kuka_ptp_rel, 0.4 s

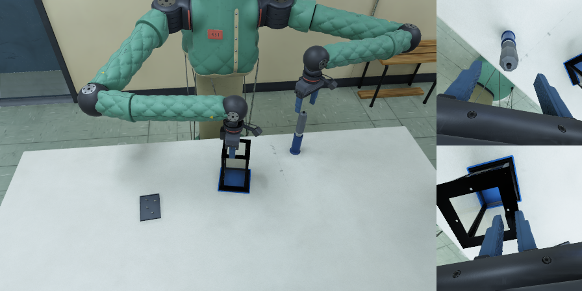R joints 79 32 -81 111 82 -96 -2, 695 -23 204, 0 -1 -100, 98 -19 0, 18. L joints 78 68 -73 138 -89 97 -77, 522 285 264, 1 0 -100, 55 -83 1, 76. Torso joints 663. Base. Camera 1534 -140 1114, -69 5 -72, 8 100 -1

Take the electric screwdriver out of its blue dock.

R: PTP_REL {A1 2.02, A2 0.01, A3 1.89, A4 0.27, A5 2.69, A6 -2.28, A7 0.31}
R: GRIP(24.0)
